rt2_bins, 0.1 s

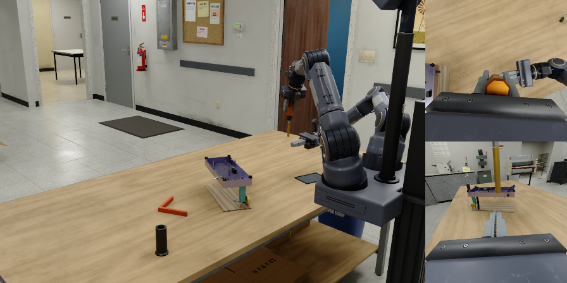R 536 -201 189, 25 96 -12, 97 -25 2, 2. L 561 -174 373, 37 -21 -91, -47 -88 1, 29. Base. Camera -645 1482 793, 70 -66 -28, -69 -73 1

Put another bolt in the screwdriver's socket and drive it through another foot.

0 129 131 129 128 128 128 248 127 127 124 129 128 127 254 128 128 128
